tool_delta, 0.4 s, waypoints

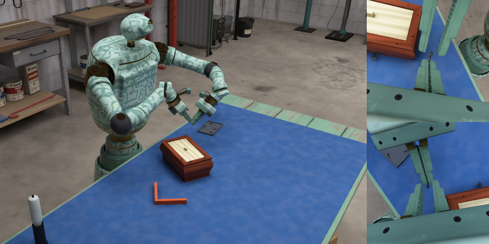R 42 916 1845, 52 81 27, 44 1 -90, 18. L 68 945 1859, -64 70 -32, -44 0 90, 2. Base. Camera 1087, 1 45 89, 100 -2 0

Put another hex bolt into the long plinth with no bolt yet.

R500498510 L500500500500500500498 B500500500
